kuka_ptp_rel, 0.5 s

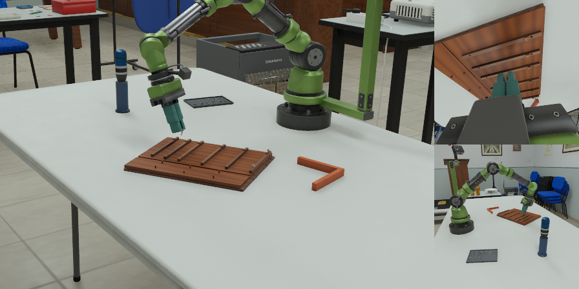R joints 10 45 10 75 -13 83 33, 485 33 79, -16 32 -93, -90 -44 0, 6. Camera 1341 1396 598, -55 -76 -33, -81 58 2

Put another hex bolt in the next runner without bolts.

PTP_REL {A1 -6.20, A2 6.23, A3 5.35, A4 -5.19, A5 4.57, A6 5.35, A7 0.32}
GRIP(0.1)
